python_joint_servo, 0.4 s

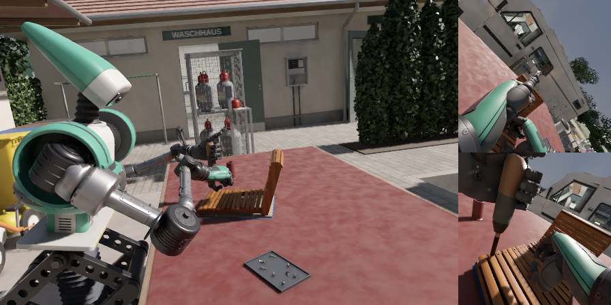R joints 62 6 -77 105 2 -70 75, 465 212 78, 25 37 -89, 89 28 36, 0, tips 18 36 106, 18 58 108, 6 43 74, -10 40 66, -21 39 59. L joints -19 38 30 129 123 -36 22, 445 245 227, 24 -97 7, -97 -24 -3, 0, tips 67 -95 79, 22 -49 82, 5 -46 81, -11 -41 78, -29 -47 78. Torso joints 177. Base. Camera 361 -936 481, 11 97 -22, 99 -14 -9
right.servo_j([1.075, 0.109, -1.343, 1.828, 0.036, -1.220, 1.317])
right.gripper.move(0.000)
right.move_thumb(0.018, 0.036, 0.106)
right.move_index(0.018, 0.058, 0.108)
right.move_middle(0.006, 0.043, 0.074)
right.move_ring(-0.010, 0.040, 0.066)
right.move_little(-0.021, 0.039, 0.059)
left.servo_j([-0.332, 0.656, 0.519, 2.247, 2.142, -0.625, 0.392])
left.gripper.move(0.000)
left.move_thumb(0.067, -0.095, 0.079)
left.move_index(0.022, -0.049, 0.082)
left.move_middle(0.005, -0.046, 0.081)
left.move_ring(-0.011, -0.041, 0.078)
left.move_little(-0.029, -0.047, 0.078)
torso.move(0.177)
base.move(0.000, 0.000, 0.000)

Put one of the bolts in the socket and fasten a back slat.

right.servo_j([1.075, 0.110, -1.343, 1.830, 0.035, -1.222, 1.317])
right.move_ring(-0.010, 0.040, 0.065)
left.servo_j([-0.338, 0.665, 0.529, 2.260, 2.134, -0.608, 0.413])
left.move_thumb(0.065, -0.096, 0.079)
left.move_index(0.022, -0.048, 0.079)
left.move_middle(0.005, -0.045, 0.077)
left.move_ring(-0.012, -0.041, 0.075)
left.move_little(-0.029, -0.048, 0.077)
